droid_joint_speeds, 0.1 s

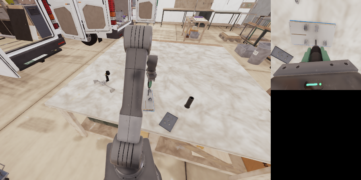R joints 17 45 74 1 61 74, 576 -222 165, 0 1 -100, 100 -2 0, 32. Torso joints 449. Base. Camera -86 -12 736, 72 -10 -68, -13 -99 0

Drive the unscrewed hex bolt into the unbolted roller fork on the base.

[0.00, 0.01, -0.02, -0.01, 0.04, -1.39, 1.00, 0.000, 0.000, 0.000, 0.00]
